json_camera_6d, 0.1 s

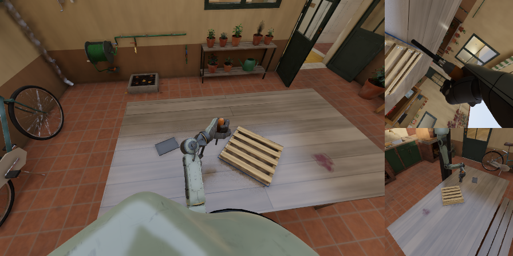R 214 10 744, 100 2 4, -1 -73 68, 0, tips 44 76 123, 27 49 77, 7 48 77, -14 45 71. Base. Head 50 50. Camera 845, 0 -64 -77
{"arm": {"position": [0.214, 0.010, 0.744], "rotation": [-0.043, 0.678, 0.733, -0.013, -0.734, 0.679], "gripper": 0.000, "thumb": [0.044, 0.076, 0.123], "index": [0.027, 0.049, 0.077], "middle": [0.007, 0.048, 0.077], "ring": [-0.014, 0.045, 0.071]}, "base": [0.000, 0.000, 0.000], "head": [0.871, 0.872]}

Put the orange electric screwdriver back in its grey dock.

{"arm": {"position": [0.182, 0.034, 0.714], "rotation": [-0.045, 0.677, 0.735, 0.039, -0.734, 0.678], "gripper": 0.000, "thumb": [0.043, 0.078, 0.122], "index": [0.028, 0.057, 0.071], "middle": [0.007, 0.055, 0.073], "ring": [-0.014, 0.047, 0.068]}, "base": [0.000, 0.000, 0.000], "head": [0.868, 0.873]}
